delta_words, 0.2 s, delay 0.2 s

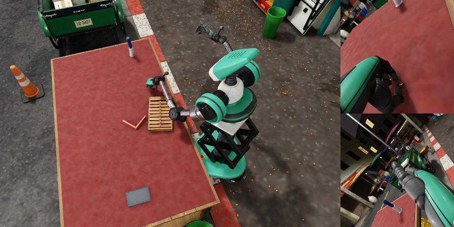R 191 1235 1645, -99 -4 -14, -14 -3 99, 0, tips 64 96 80, 23 80 105, 5 84 111, -13 78 105, -32 68 91. L -177 1572 1350, -2 100 2, 74 3 -67, 2, tips 17 -34 106, 18 -60 108, 6 -43 74, -10 -40 66, -21 -39 59. Base. Camera 1579, -1 83 56, 100 2 0

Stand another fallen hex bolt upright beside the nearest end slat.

R right 0 tipaway 0t500500500i499499500m500500500r500500500 L down 6 tipaway 0 close 1t500499500i499501500m500500500r500500500l500500500
